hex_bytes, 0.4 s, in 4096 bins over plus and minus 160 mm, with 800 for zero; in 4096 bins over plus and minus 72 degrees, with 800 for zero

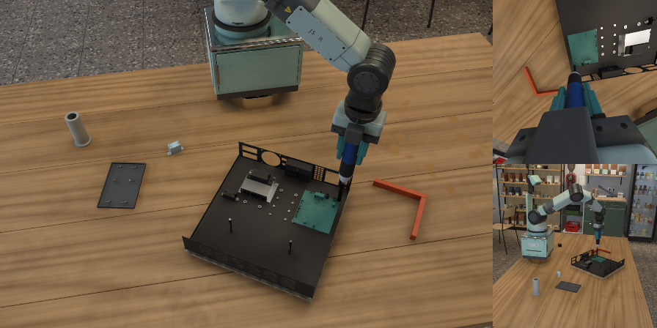R 210 696 609, 0 100 0, -92 0 40, 33. Camera 892, -2 76 64, 100 2 0

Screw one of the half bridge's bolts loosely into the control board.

8037D17FA800800800FE7
